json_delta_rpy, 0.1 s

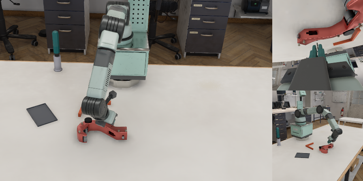R 477 -53 85, -58 28 -76, -45 -89 1, 8. Camera 1730 -38 1091, -83 6 -56, 4 100 5

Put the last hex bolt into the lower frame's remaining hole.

{"arm": {"position": {"x": -0.3, "y": -0.5, "z": -1.3}, "grip": 0.06}}
